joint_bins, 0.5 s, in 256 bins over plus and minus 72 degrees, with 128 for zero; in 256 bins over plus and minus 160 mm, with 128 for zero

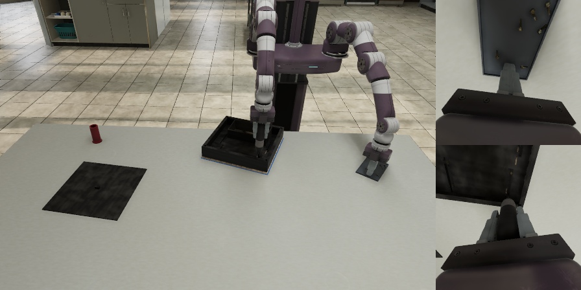R joints 1 40 47 49 0 44 0, 537 -195 174, 1 0 -100, 0 100 0, 35. L joints 13 77 33 29 8 38 -58, 563 287 16, 8 -7 -99, 63 77 0, 0. Torso joints 809. Base. Camera 1650 -311 877, -82 -4 -56, -6 100 0

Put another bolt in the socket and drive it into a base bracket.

128 127 128 129 128 128 128 68 128 128 128 128 128 128 128 0 128 128 128 128
